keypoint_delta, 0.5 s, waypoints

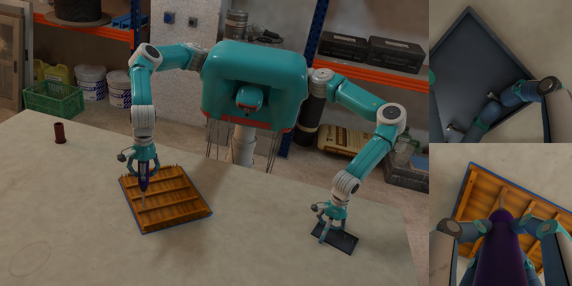R -149 732 934, 2 100 0, -14 0 99, 29, tips 0 -21 122, 21 0 122, 0 22 122, -21 0 122. L 529 913 944, 0 100 0, -83 0 55, 5, tips 0 9 111, 91 0 113, 0 -9 110, -89 0 114. Base. Camera 915, 6 53 85, 99 -12 0

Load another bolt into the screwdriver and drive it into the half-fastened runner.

R500498500499501515503501486t501523487i465500476m506468480r529501482 L500502500503501498495501503t500496501i506500495m500503501r493500494 B500500500
